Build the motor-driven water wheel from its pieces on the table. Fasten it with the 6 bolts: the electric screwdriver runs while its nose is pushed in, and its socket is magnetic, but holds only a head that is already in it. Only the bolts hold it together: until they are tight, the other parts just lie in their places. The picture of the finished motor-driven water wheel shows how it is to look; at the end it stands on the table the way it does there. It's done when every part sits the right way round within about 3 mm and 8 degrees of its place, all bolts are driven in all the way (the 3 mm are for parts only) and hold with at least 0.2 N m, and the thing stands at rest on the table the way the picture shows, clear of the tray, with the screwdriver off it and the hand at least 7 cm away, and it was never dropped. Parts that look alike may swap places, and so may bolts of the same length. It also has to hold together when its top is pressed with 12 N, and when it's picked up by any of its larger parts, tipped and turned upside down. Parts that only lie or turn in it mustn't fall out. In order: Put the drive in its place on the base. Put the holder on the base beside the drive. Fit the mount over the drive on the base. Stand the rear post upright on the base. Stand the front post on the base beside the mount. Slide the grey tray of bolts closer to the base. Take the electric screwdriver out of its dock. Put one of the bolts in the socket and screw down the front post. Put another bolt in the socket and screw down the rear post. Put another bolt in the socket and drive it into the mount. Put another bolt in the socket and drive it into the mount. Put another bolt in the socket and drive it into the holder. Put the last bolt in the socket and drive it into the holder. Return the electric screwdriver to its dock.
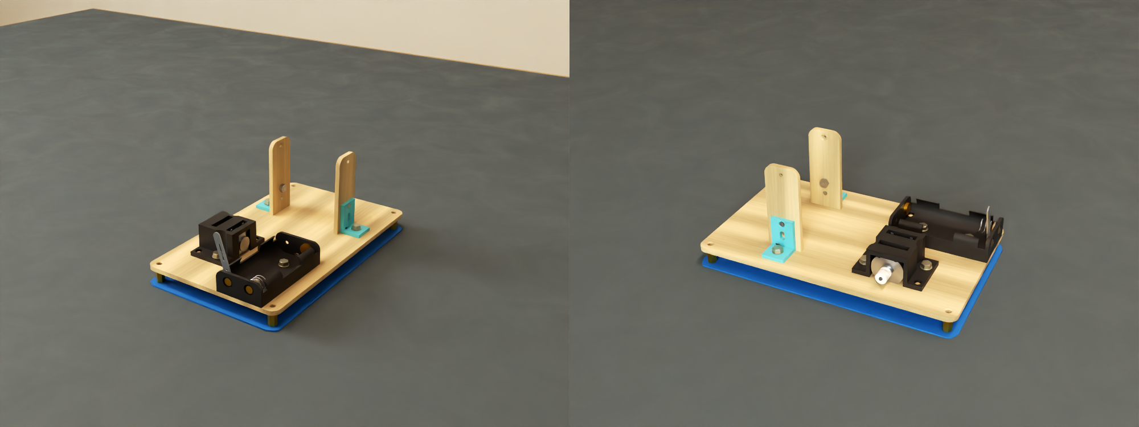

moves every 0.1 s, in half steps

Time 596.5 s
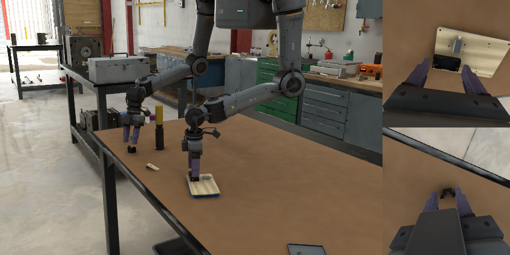C517 R432635633487597477413500549040e508552690 L505635559500600500513500401072e590553570

R496526495 L500464500
R498520495 L498476499
R499514497 L497486501
R498508499500502500500 L499494502
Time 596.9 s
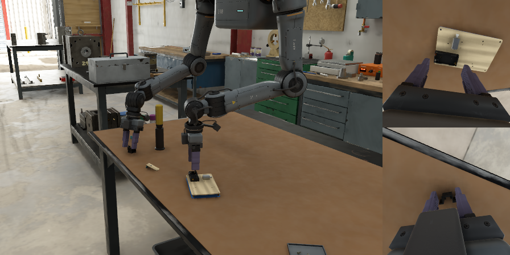C517 R431640632487597477413500549040e506551689 L505629559500600500513500401072e591553571

hold
hold
R501500498500500500475
hold
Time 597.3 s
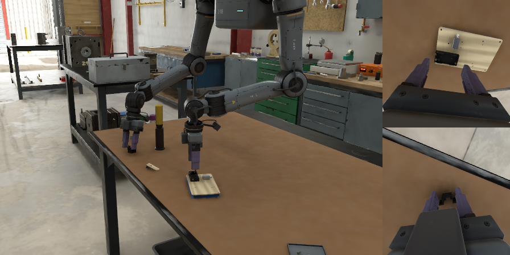C517 R431640632487597478413500549040e506551689 L505629559500600500513500401072e592553571

R500500500
hold
hold
hold
hold
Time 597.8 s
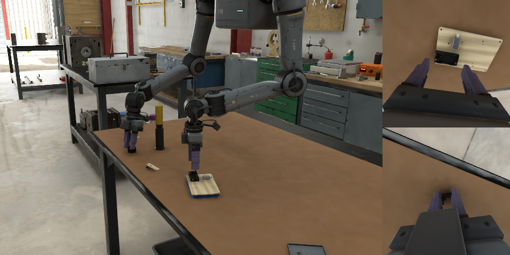C517 R431640632487597478413500549024e506551689 L505629559500600500513500401072e592553571

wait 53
L500500500500500500467
R500494500 L498500499502506505500
R500484500 L494498499501514510500
R502470496498498499500 L490494497502528517500
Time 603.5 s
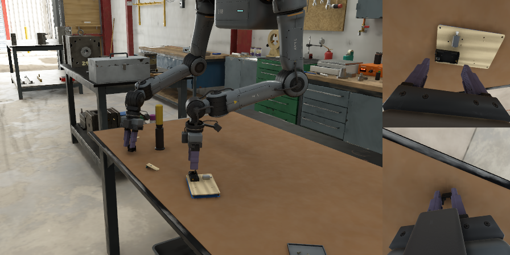C517 R432638632487597477413500549024e506551689 L504629559495600501505501400065e593553572

R502456492497496501500 L485492494501540523500
R504452472494490503500 L482486495499548531500
R505454450489484508500 L481482494496554537500
R510460423483474514500 L480476491493556537500
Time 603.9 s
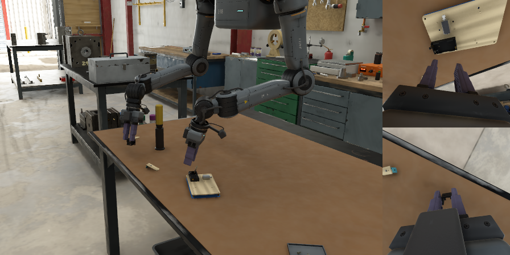C517 R432627624485594470409499540024e509552689 L500625557472596505467495406039e599552573

R518464402479466518500e507502488 L479470493490554538500e532492483
R524464394476462519500 L478466495488552539500
R533464395475460520500 L479462493483552539500
R540466399474458522500 L480454491479550541500
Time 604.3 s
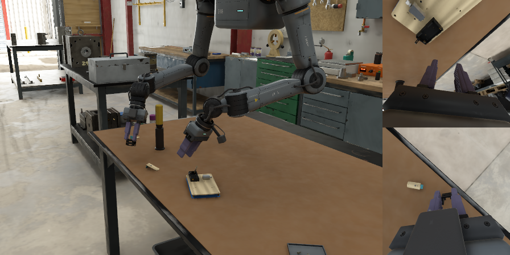C517 R439619601484585449401489513024e509552687 L494617556448585511437471428039e606550566

R547468403473456524500 L482450492477546542500
R554470406473454524500 L484452496476540539500
R558470411473454524500 L483454498478536536500e527486472
R566472418470454525500 L489464496483526527500
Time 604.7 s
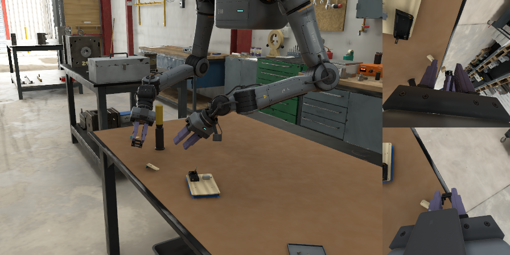C517 R451613580492569429406471482024e509552686 L491606554430570516432442456039e614546557

R578476422469454526500e506502489 L495476497489516517500
R589482430469456524500 L498488499493508508500
R594484438468460521500
R588486453469464519500
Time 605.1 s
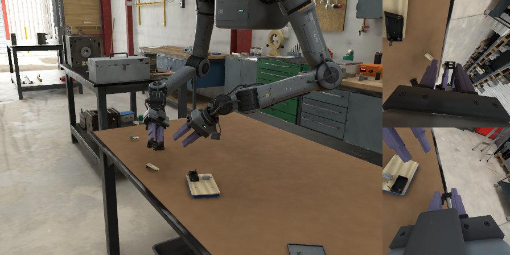C517 R471608565507550414422448464024e510553683 L490604554427567517433436462039e615545555

R581490465472468517500
R562494475478478511500
R541496484485488506500
R520498493494494503500
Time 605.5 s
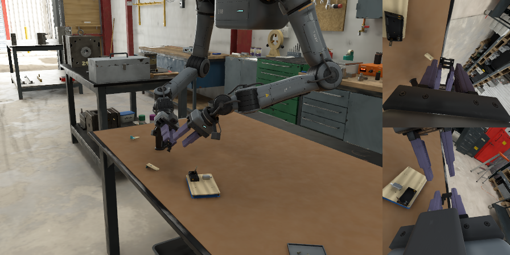C517 R483607560516538409432437462024e510553682 L490604554427567517433436462039e615545555

hold
hold
R499502502
hold
hold
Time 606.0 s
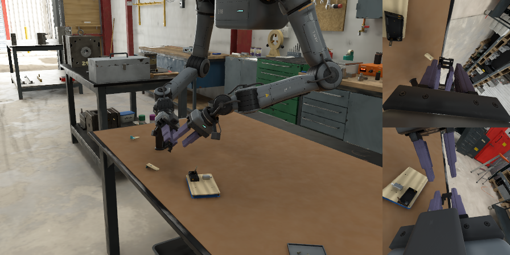C517 R483607560517538409432437462024e510553682 L490604554427567517433436462039e615545555

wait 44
L497502501
L493506501
L483512502
L475518504
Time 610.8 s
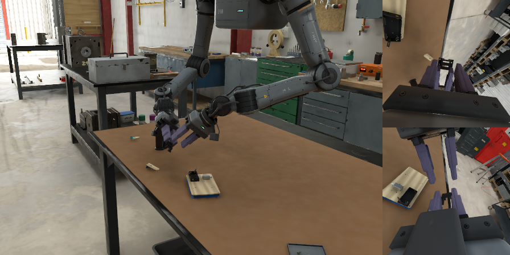C517 R483607560516538409432437462024e510553682 L488606554427567517433436462039e613546555

L473522508
L475524509
L481520505501498498500
L486512504
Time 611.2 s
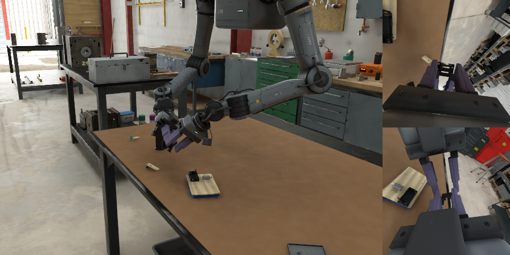C517 R483607560516538409432437462024e510553682 L483610556428567517433437461039e607548556

L492508502500500500500
L495506502
hold
hold
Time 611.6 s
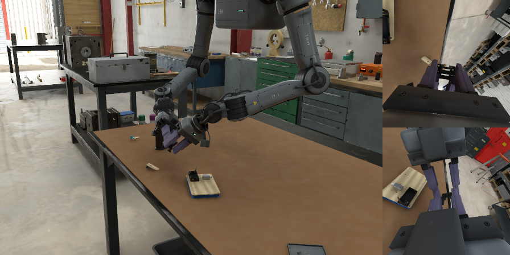C517 R483607560516538409432437462024e510553682 L482612556428567517433437461039e606549557

L500500500500500500477
hold
hold
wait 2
L500500500
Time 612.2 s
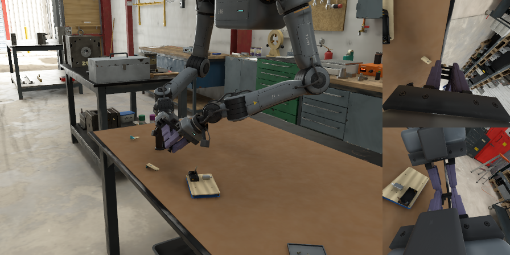C517 R483607560517538409432437462024e510553682 L481612556427567517433437461024e606549557

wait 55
R500498500500500500514
R500498500500500500512
hold
hold
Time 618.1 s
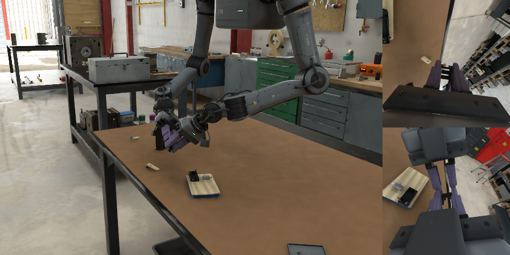C517 R483607560517538409432437461024e510553682 L481612556427567517433437461024e606549557

hold
hold
L500498500
R499498506 L503496499
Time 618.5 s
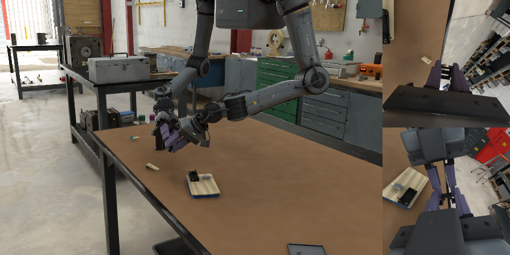C517 R483607560517538409432437462036e510553682 L482612556428567517433437461024e606549557

R498494515 L506494497
R496488528 L513490498
R493486537502500501505 L517486498498502499500
R486498547509498500500 L523488496489508499500
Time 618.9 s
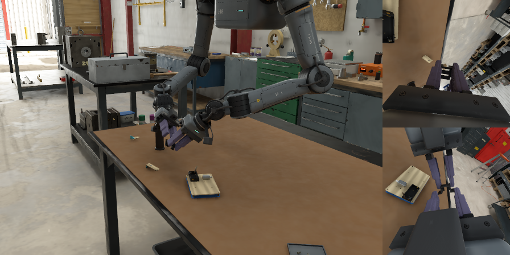C517 R482605567517539410433438460036e511552687 L485609556428567517432436463024e609548556

R479516546518496501500e484494521 L526494498481516497500
R469542540532492504500 L528502499469526494500
R462564536545488505497 L530512499459536491500
R453572536554488505500 L530518500456544489500e505488462
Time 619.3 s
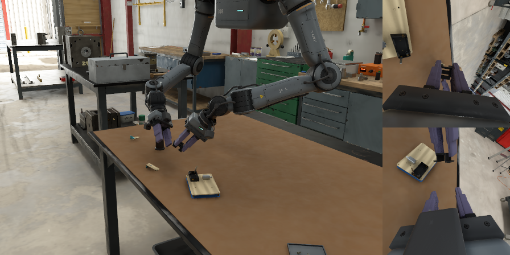C517 R475616576521563425437450440041e503551689 L491610556435575514424435497024e613545550

R451574539561486506500 L530520500454548488500
R451568539562484507500 L533522502454548488500
R449560538562486507500 L537524500457550487500
R454548538558488507500 L535524499460552485500
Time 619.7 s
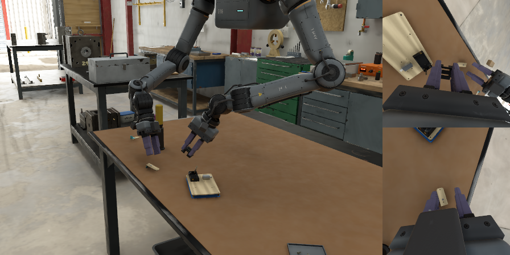C517 R463630586523591464447480417038e486546675 L499615556447585508427450547024e612541540

R460536535550488505500 L533526498461552483500
R472524526537490504500 L534528501463554484500
R485512515523494504500 L533528502466556483500e481492469
R496506507 L534528501467556482500
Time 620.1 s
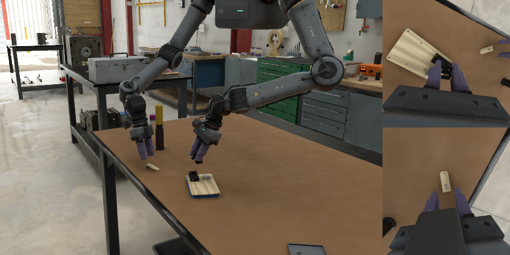C517 R458635590521597487452499412038e478539661 L505621556459591504447473580024e608539532

R499502502504500500500 L533526502469556481500
L528530499476550482500
L523536499481542485500
R500500500 L516534500490528490500
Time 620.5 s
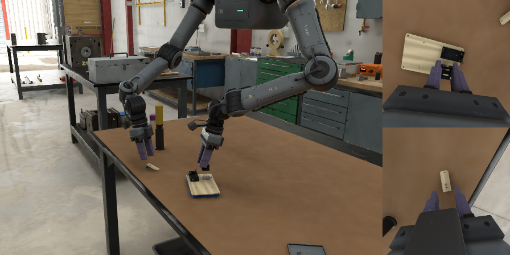C517 R458635591521597489452500412038e477539660 L512629556473596498483498598024e602538526

L508530502496514495500
L504522502
L502512501498500499500
L500504500
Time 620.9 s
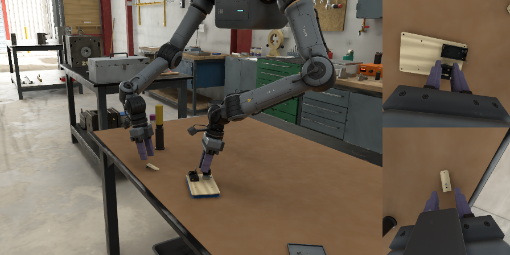C517 R458635591521597489452500412038e477539660 L513633556474597497486499599024e600539526

L497500501500500500500
hold
L500500500
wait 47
L500502500
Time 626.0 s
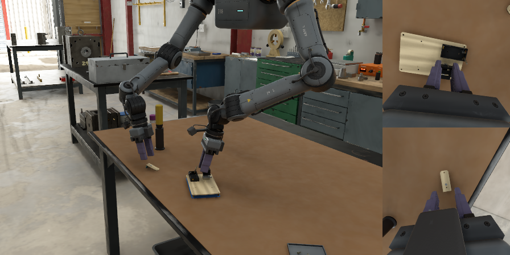C517 R458635591521597489452500412038e477539660 L512633556474597497486499599024e600539526

L500504500
L500506500
L500508500
L500510500
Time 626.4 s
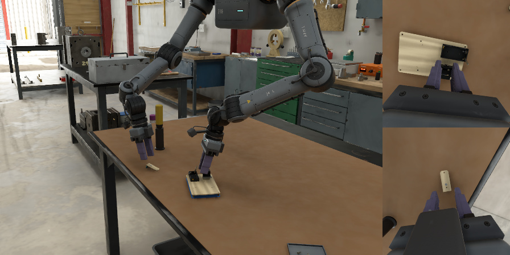C517 R458635591521597489452500412038e477539660 L512634556474597497486499599024e600539527

L500510500
L500510500
L500510500
L501510498
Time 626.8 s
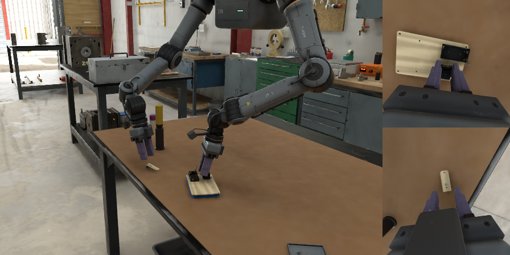C517 R458635591521597489452500412038e477539660 L512637556474597497486499599024e599539527

L501508498
L500506500
hold
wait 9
L502502501
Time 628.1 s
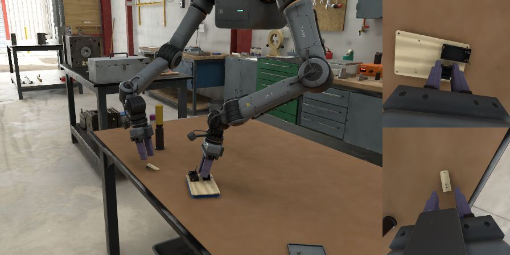C517 R458635591521597489452500412038e477539660 L512638556474597497486499599024e599540527

hold
L502504501
L500506500
L500506500
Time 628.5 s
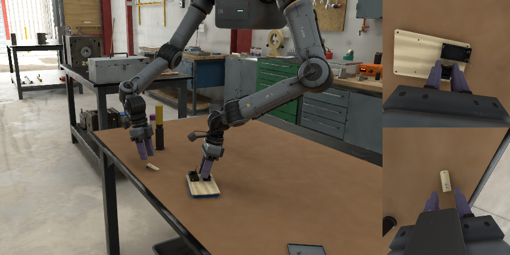C517 R458635591521597489452500412038e477539660 L513639556474597497486499599024e598540527

hold
L503504499
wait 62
L503504499500500500515
L503504499500500500509
hold
hold
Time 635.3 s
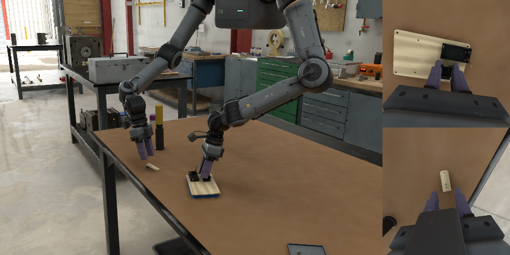C517 R457635591521597489452500412038e477539660 L513639556474597497486499599024e598540527

hold
L500502500
hold
R500504500 L500494500e507502504
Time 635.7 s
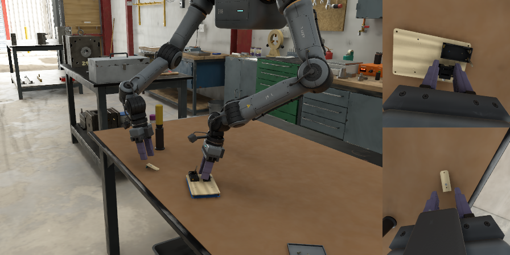C517 R458635591521597489452500412038e477539660 L513639556474597497486499599033e598540528

R503510499 L502486501
R505516498 L506474501
R505524496 L507464499
R505530496 L507460499
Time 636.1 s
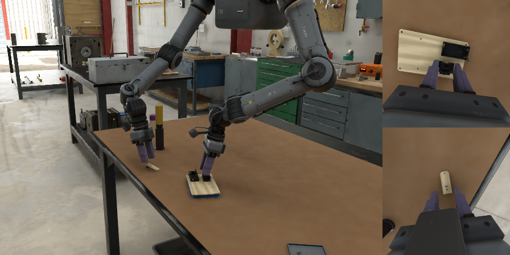C517 R458638591521597489452500412038e478539658 L514635556474597497486499599033e601539526

R506530497 L506458501
R505524498 L506468501
R504518497 L504482502
R501512498 L502492501
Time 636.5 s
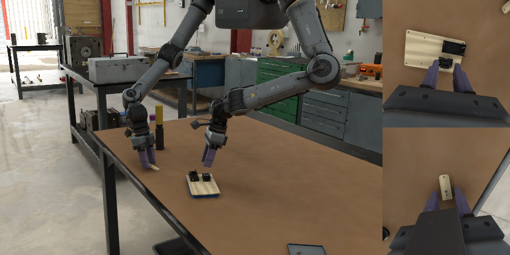C517 R459643590521597489452500412038e479538654 L515627557474597497486499599033e604537525

R501506498498500499500
hold
hold
R499502502500500500475
